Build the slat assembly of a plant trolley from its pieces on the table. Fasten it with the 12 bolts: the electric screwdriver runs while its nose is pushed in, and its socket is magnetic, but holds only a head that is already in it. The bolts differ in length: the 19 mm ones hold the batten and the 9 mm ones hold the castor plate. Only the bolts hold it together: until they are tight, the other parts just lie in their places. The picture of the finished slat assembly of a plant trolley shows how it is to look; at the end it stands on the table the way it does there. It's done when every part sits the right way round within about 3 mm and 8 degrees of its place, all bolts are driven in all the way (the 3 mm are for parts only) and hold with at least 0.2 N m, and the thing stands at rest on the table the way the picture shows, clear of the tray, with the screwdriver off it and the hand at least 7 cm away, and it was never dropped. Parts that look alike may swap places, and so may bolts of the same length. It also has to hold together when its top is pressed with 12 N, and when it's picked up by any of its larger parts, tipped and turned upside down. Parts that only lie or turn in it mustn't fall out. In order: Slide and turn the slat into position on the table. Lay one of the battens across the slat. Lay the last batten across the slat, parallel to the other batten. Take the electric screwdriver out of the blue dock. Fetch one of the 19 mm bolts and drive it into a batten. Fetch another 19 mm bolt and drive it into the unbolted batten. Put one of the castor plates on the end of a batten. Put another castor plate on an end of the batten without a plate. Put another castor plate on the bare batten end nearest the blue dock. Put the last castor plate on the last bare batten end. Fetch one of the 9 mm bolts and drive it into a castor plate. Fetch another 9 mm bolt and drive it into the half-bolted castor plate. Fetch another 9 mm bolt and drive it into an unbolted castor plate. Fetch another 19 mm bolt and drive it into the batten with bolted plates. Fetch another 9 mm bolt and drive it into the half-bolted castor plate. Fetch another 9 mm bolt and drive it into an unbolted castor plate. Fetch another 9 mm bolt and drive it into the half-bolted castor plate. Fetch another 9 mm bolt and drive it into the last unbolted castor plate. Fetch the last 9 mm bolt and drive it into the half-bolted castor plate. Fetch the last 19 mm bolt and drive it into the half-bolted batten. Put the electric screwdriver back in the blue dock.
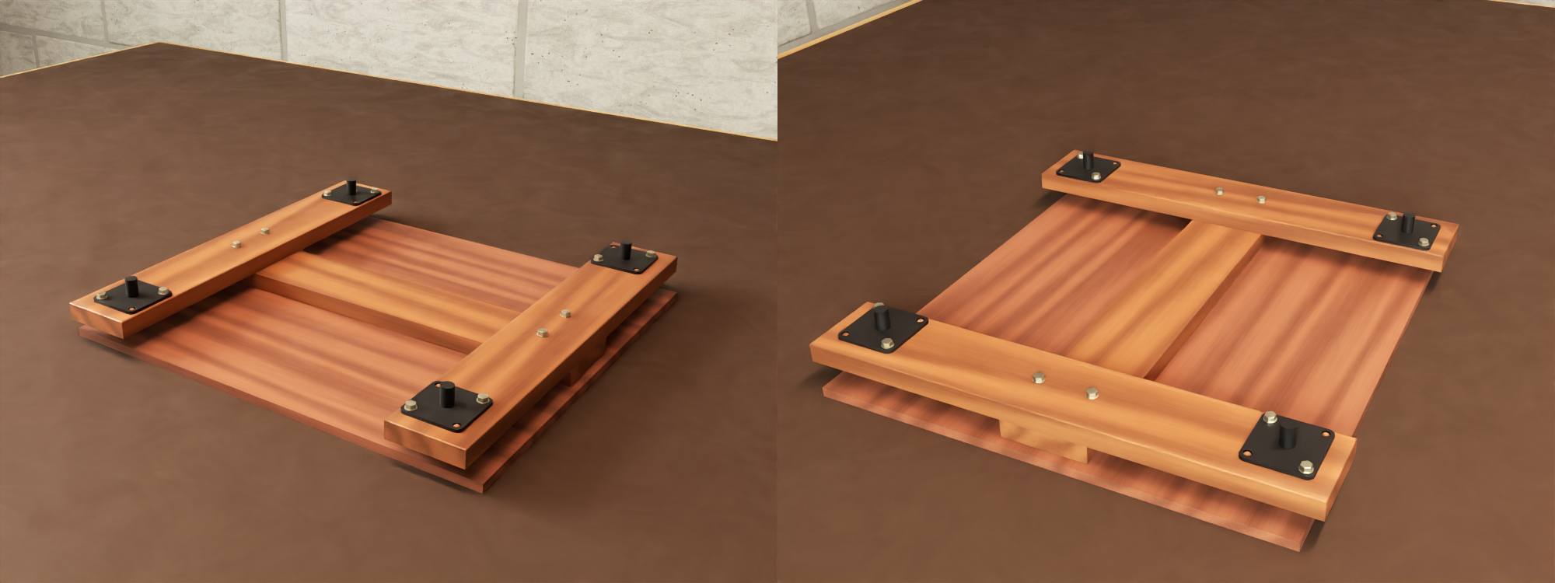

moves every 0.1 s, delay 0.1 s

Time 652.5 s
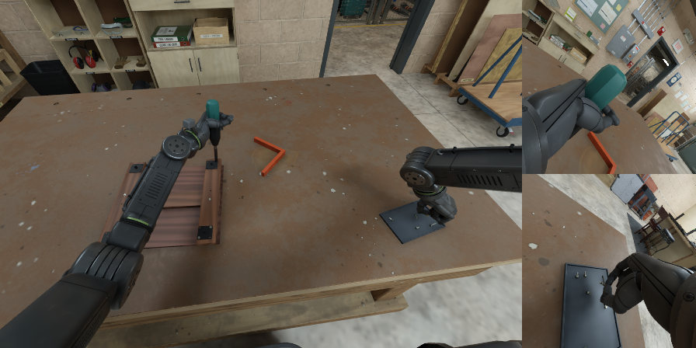C549 R613641333500600500596500472000t515534591i516544591m506537556r491535550l482534545e614550286 L481605397593513535535501406000t513462597i519481592m506466563r492468562l481469560e434606285

R473498495500481500500 L520516521481499517500
R472498495500480500500 L520516521481499517500i504518481
R471499495500480500500 L519512519480499517500
R471498495500480500500 L519507512480500516500
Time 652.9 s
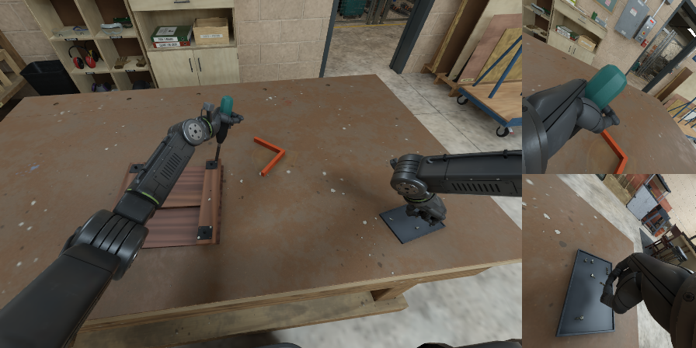C549 R604640332500600500600500493000t515534591i516544591m506537556r491535550l482534545e614549286 L488611403588536530535489407000t513462597i518480593m506466563r492468562l481469560e437596294

R471498494500480500500 L521502496479503512500
R471498493500480500500t501502499e496496505 L523500479478506508500
R472497493500480501500 L524502465476508504500
R472497494500480501500 L526504458476510502500i503517483
